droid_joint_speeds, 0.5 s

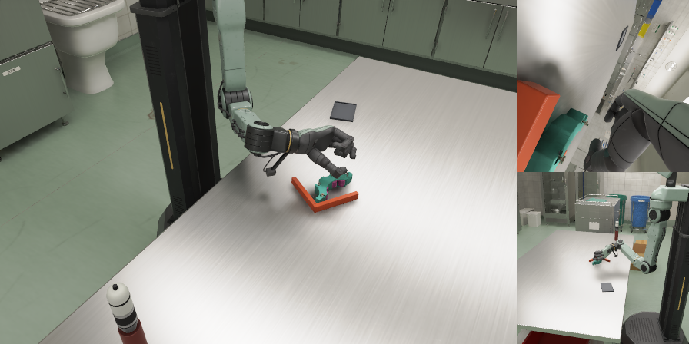R joints 52 0 110 76 -89 -149, 535 -196 830, 95 -11 -28, 11 99 0, 25, tips 29 27 131, 23 90 130, 8 53 92, -13 48 80. Torso joints 525. Base. Camera 694 -1130 1542, -33 71 -63, 91 41 -1

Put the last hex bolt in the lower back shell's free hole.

[0.00, 0.00, 0.00, 0.00, 0.00, 0.00, 1.00, 0.074, 0.156, -0.074, 0.013, 0.011, -0.008, -0.001, 0.088, 0.072, -0.008, 0.081, 0.086, -0.001, 0.000, 0.000, 0.000]
